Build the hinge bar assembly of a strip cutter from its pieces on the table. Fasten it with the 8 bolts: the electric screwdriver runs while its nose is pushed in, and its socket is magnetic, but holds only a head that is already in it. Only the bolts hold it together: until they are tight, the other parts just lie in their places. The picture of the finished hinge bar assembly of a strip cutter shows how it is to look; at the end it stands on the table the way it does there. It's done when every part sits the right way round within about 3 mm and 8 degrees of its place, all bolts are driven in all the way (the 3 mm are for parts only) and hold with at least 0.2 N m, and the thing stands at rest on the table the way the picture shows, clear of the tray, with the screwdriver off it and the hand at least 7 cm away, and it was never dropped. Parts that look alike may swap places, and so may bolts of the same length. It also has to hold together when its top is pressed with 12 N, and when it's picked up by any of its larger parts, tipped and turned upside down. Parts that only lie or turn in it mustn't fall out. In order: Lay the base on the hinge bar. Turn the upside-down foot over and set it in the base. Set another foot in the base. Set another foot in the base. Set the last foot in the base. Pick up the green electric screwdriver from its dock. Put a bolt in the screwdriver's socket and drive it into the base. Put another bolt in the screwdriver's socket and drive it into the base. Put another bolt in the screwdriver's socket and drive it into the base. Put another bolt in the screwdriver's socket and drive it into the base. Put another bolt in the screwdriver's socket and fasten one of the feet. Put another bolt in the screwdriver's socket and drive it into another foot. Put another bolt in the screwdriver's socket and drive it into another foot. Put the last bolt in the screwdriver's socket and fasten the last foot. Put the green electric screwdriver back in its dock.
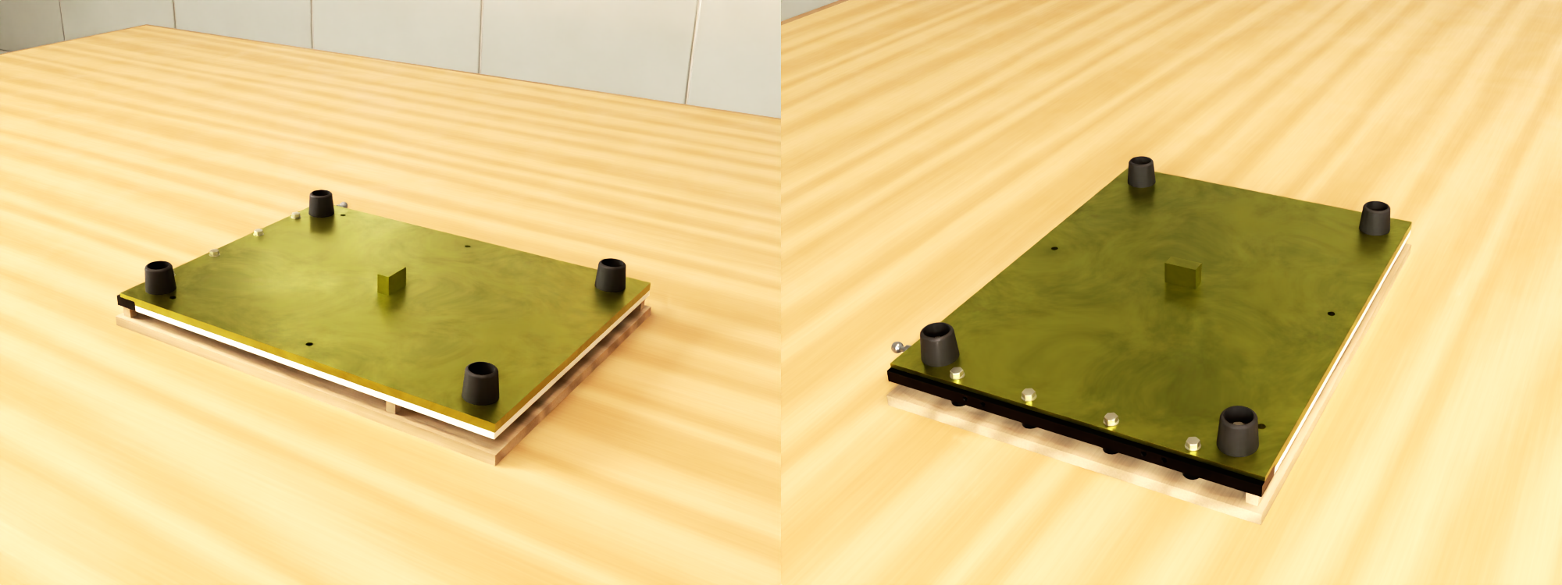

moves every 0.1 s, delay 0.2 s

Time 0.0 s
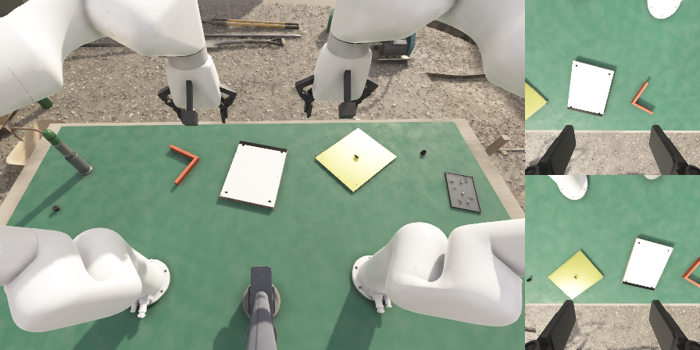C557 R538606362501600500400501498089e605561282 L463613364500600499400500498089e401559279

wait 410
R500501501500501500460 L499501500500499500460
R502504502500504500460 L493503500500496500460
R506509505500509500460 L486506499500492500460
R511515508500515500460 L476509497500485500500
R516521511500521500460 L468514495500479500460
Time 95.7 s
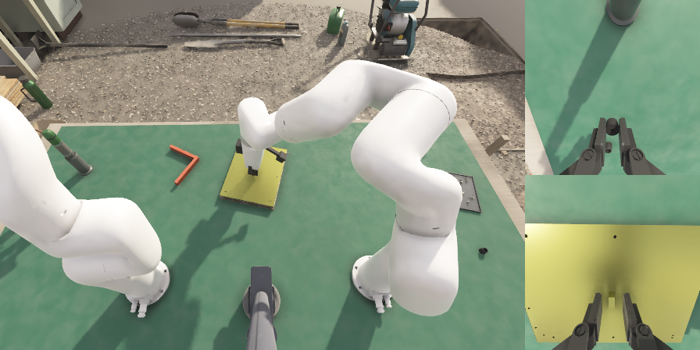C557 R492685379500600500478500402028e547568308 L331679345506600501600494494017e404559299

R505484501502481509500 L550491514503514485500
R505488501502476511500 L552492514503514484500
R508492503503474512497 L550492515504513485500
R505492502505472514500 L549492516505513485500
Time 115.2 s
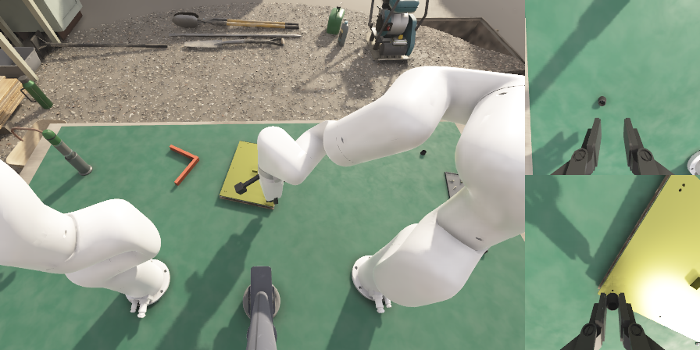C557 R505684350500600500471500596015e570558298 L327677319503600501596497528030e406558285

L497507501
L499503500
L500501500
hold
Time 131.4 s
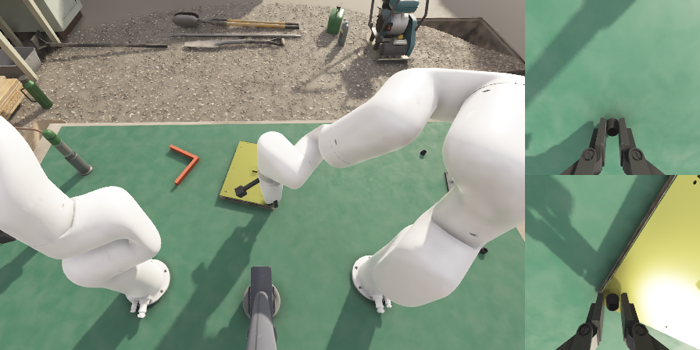C557 R505688349500600500471500596031e567559301 L325689319500600501596499529016e401559297

R500491501 L522481507
R500485500 L532486509
R503480501 L542492511
R511478503500502500500 L546496511
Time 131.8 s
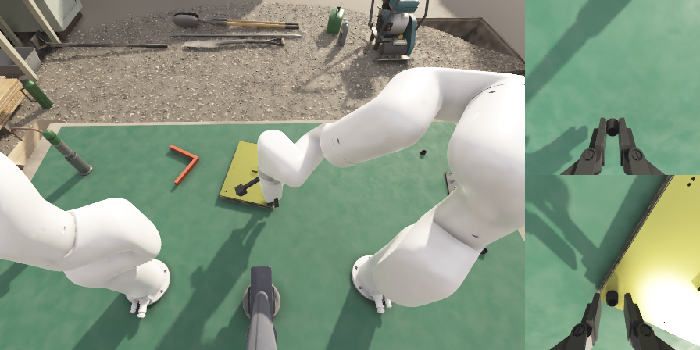C557 R505684350500600500471500596030e570558298 L335681322500600501596499529016e408558281

R520480508500504500500 L550499512
R530486512499505500500 L550500512
R539491516499505500500 L551500513
R545496518500506499500 L551499514
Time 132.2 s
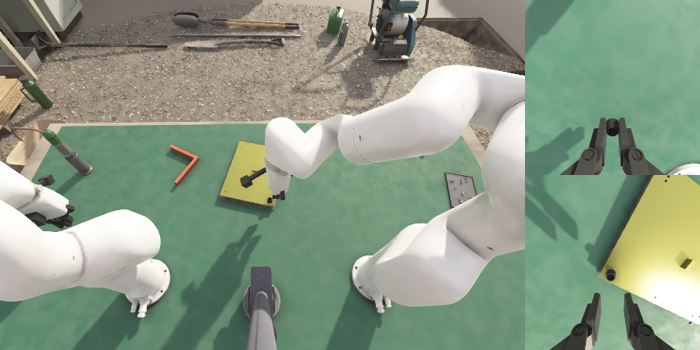C557 R513676353500600500475500597030e577557291 L356680327500600501596500529016e418560266

R548499517500507499500 L552498515
R550499517500508500500 L551497515
R548499517500507500500 L549496514
R550500517500507499500 L551496514
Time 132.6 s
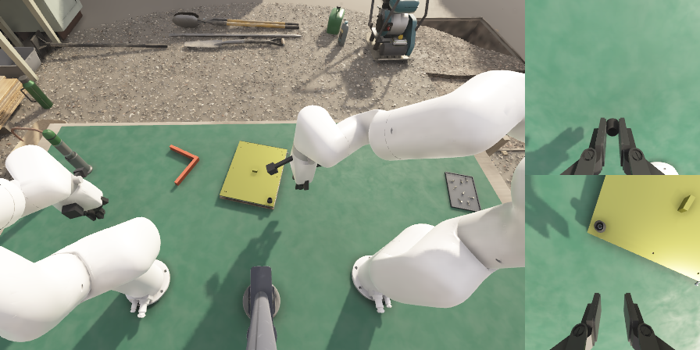C557 R534675360500600500485500599030e583557286 L377680333500600501596500530016e424565255

R548501516499507499500 L550497513
R548501517500507500500 L549498513
R547501517500507500500 L549498514
R547502518500507499500 L550498515
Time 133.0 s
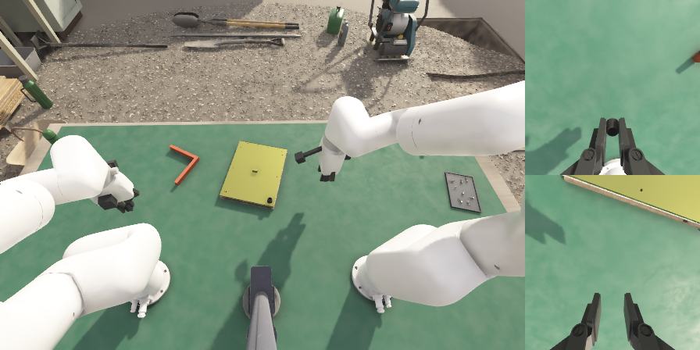C557 R555675368500600500496500600030e586557284 L399678339499600501596500530016e422569247

R547501519500507499500 L551498517
R547499517500507499500 L550499518
R549497518500507500500 L551498519
R547498518500507500500 L551498517
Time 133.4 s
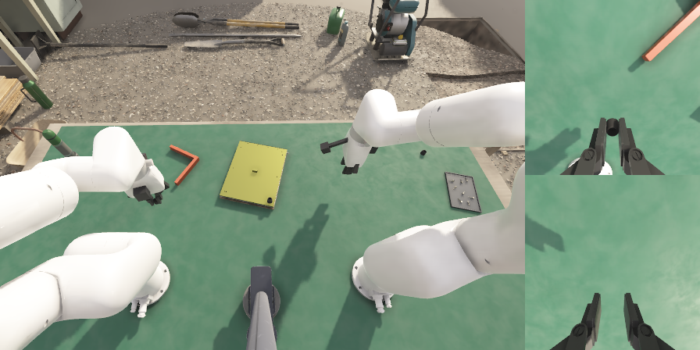C557 R576675375500600499507501600030e585557287 L421678345499600501596500530016e415565253

R547498519501507499500 L552499517
R546499519500507499500 L552501516
R548499520500507500500 L552500515
R546497521500507500500 L549499513
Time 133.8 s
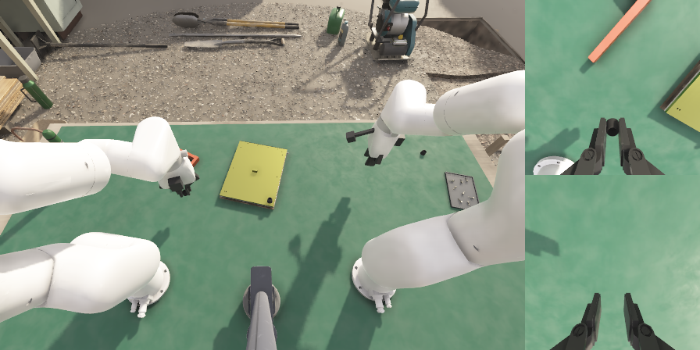C557 R597675383500600499517501598030e585557295 L443677352500600501596500530016e416559268

R549497522500508499500 L547500513
R548499520500507499500 L539504510
R549501517500507500500 L530509507
R549500518501507500500e500510532 L520513505
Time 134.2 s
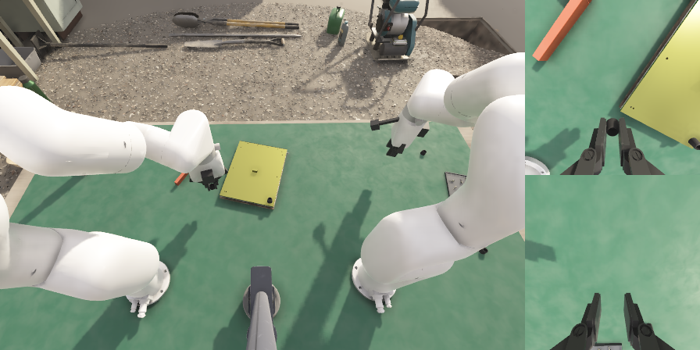C557 R617674392500600499528501596030e584559307 L462678357500600501596500530016e420557281

R546500518500507500500 L509514503
R545499517500507499500 L503511501
R544500516500507499500 L501508501
R541504515500506500500
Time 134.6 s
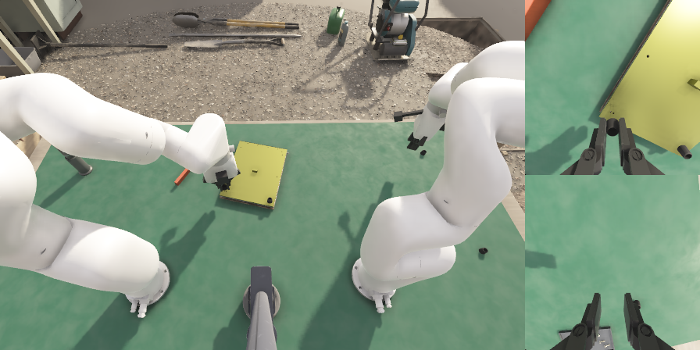C557 R638674400500600499538501592030e585565321 L468683359501600501596499529016e422557290

R533508512500505500500
R525511508501504500500
R516513505 L499500499
R508512502
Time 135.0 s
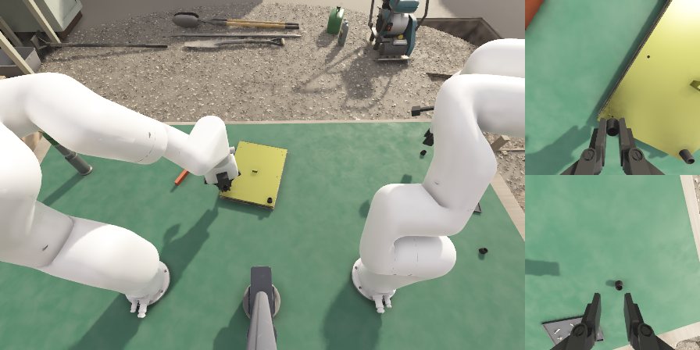C557 R653677405500600499545501589030e590571332 L468684359501600501596499529016e422557291

R502508501500500499500
hold
R500501500
hold
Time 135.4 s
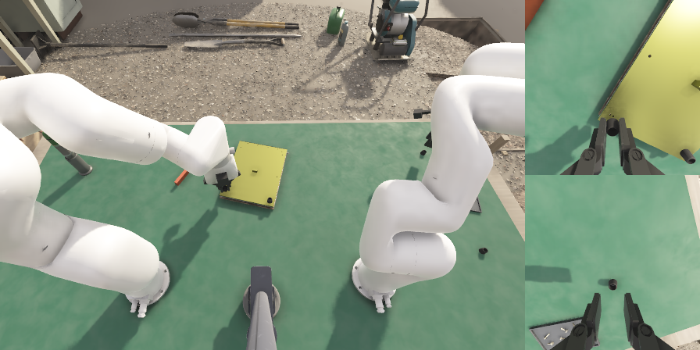C557 R655680405500600499546501589030e591573334 L467684359501600501596499529016e422557291

R500500500
hold
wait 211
R501504500 L500501501
R502508500 L500503501
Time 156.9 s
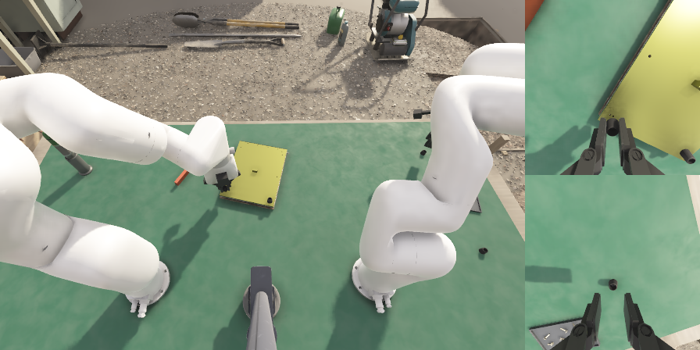C557 R655680405500600499546501589030e591573334 L467684359501600501596499529016e422557291

R502514499 L501505500
R501516499 L501506499
R501519498 L500506499
R502519499 L500506499
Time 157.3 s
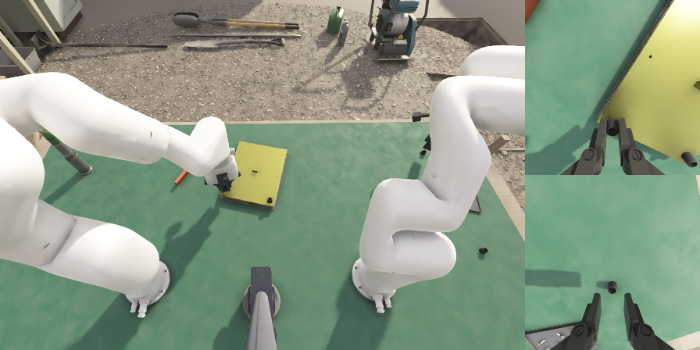C557 R656686405500600499546501589030e592575336 L468686359501600501596499529016e423558293

R502516500 L500505499
R502511500 L500503500
R500507501 L500501501
R501504500 L500501500
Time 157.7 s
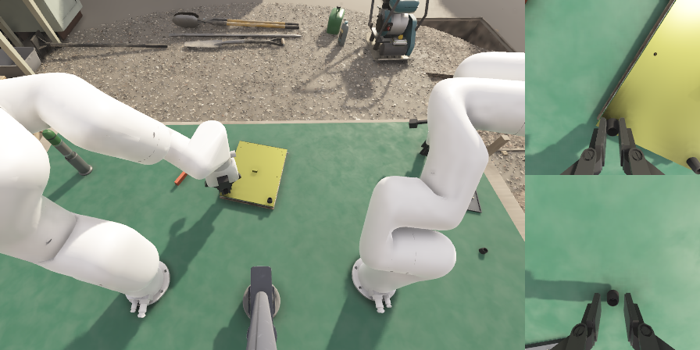C557 R656692405500600499546501589030e594578339 L468688358501600501596499529016e423558295

R500502500
hold
R500500500500500500470
hold
hold
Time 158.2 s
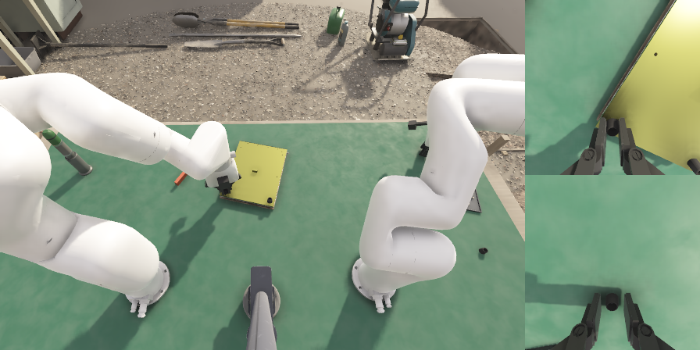C557 R657694405500600499546501589030e594578340 L468689358501600501596499529016e423558295

hold
hold
hold
hold
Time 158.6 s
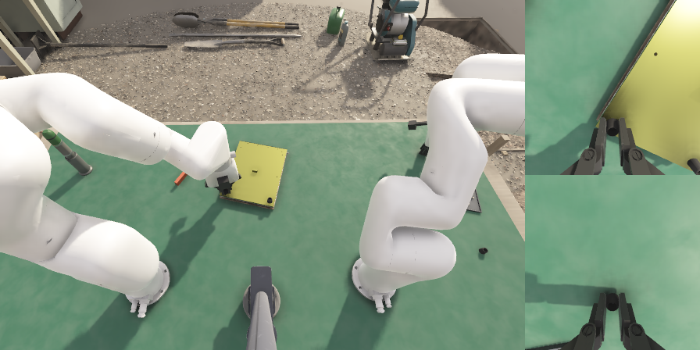C557 R657694405500600499546501589016e594578340 L468688358501600501596499529016e423558295

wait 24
L500500500500500500515
R500498500 L500500500500500500514
R500494500e496499499
R500486500
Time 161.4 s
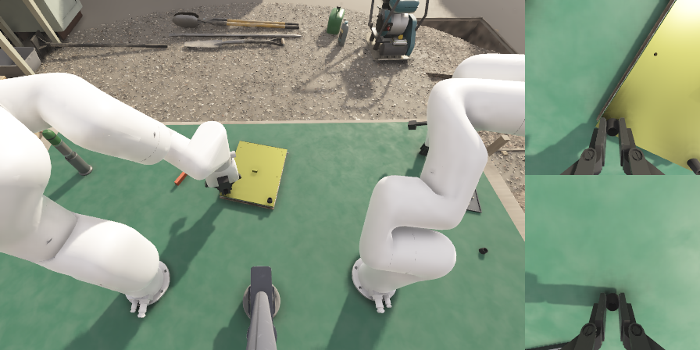C557 R657694405500600499546501589016e594578340 L468688358501600501596499529017e423558295

R499480499
R494478498 L500499501
R484479498 L500497501
R471483500 L500491500
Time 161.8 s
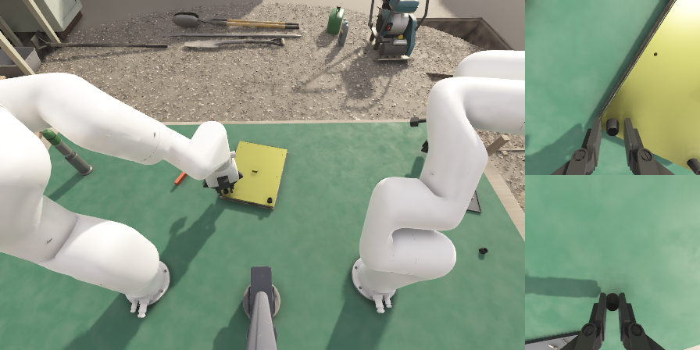C557 R656687405500600499546500589016e592575336 L468688358501600501596499529030e423558295

R461488499 L499484500
R451494500 L496478501
R448497501 L490474501
R446498501 L482471503
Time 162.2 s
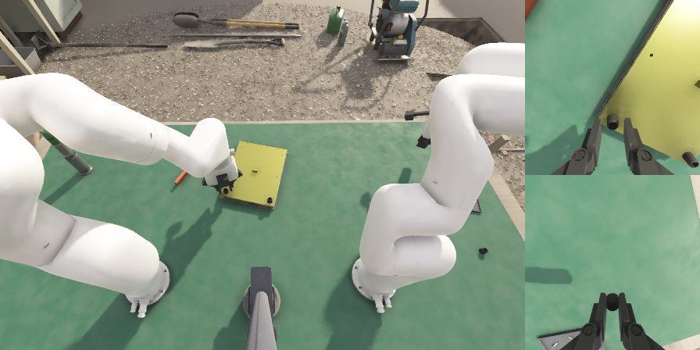C557 R643681404500600499546500589016e586569329 L467684359501600501596499529030e422557288

R447499499 L474472504
R447499498 L466473506
R450499499 L463476507
R448499499 L459477507
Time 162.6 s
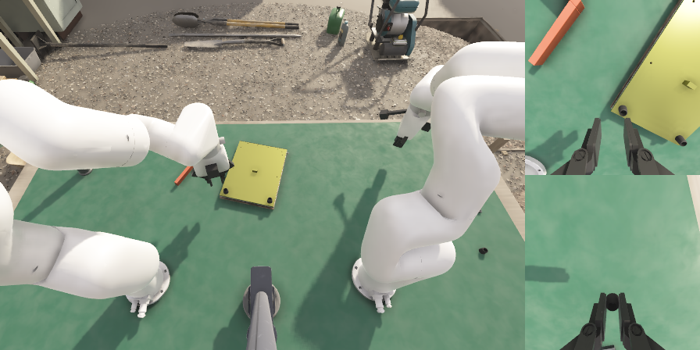C557 R619680404500600499546500589016e580564321 L459671360501600502596498529030e418558275

R447498501 L460479506
R448497500 L459479506
R450497500 L458479507
R449497500 L461481506
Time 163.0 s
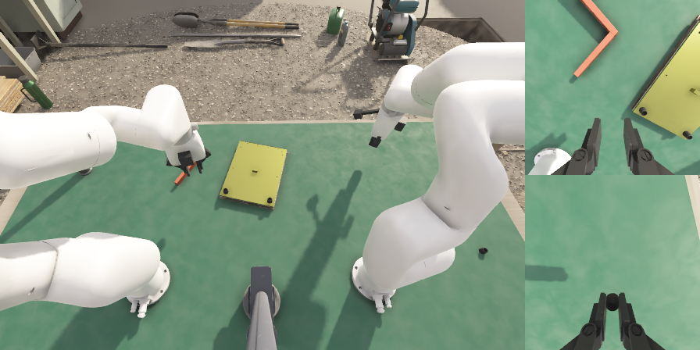C557 R597679404501600499546500589016e577562316 L441662363501600501596498529030e416560266

R447498500e488499495 L467484506
R446498500 L475487506
R446497500 L483490504
R446497500 L491495501
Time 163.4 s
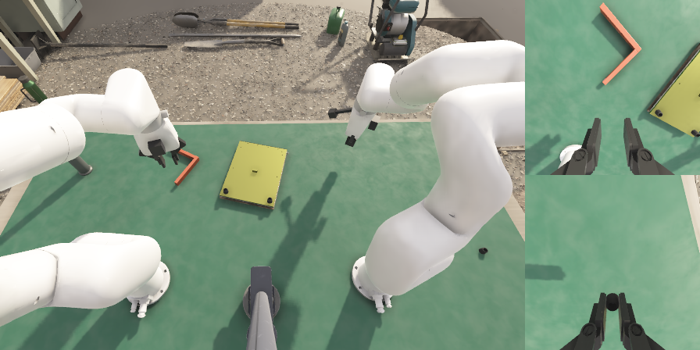C557 R574678404500600499546501589016e573562314 L426654365501600501596498529030e415561263

R445498500 L497497501
R446499500
R446499500
R446499498
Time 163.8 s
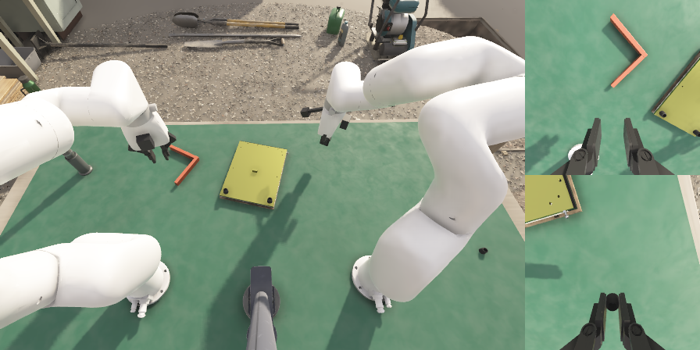C557 R551677404500600499546501589016e567563315 L422652366501600501596499529030e416561263

R447499497
R455502499
R462507500
R475511500
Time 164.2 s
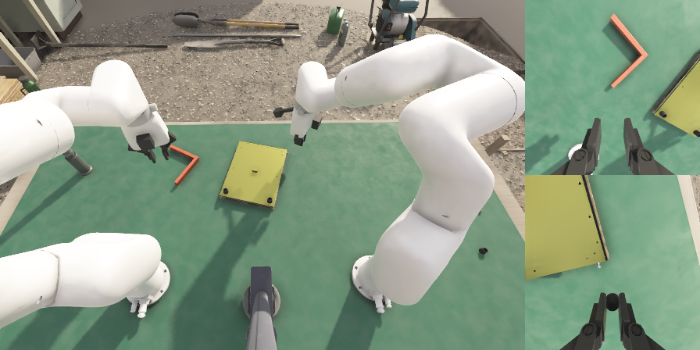C557 R528677403500600499546501589016e561565317 L422652366501600501596499529030e416561263

R483513500501500501500e487506504
R493513500
R498512499
R501507501
